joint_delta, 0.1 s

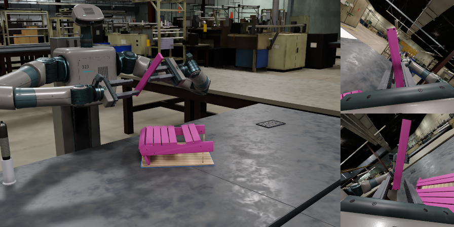R joints 80 58 -87 123 -5 25 -48, 497 -35 314, 0 100 0, 71 0 -71, 48. L joints 63 45 -52 114 133 -37 -3, 551 13 366, 0 -100 -1, -71 -1 71, 29. Torso joints 614. Base. Camera 1748 -940 582, -72 65 -24, 67 74 -1

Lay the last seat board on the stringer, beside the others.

R499496501500501497500500 L500500500501500501500471
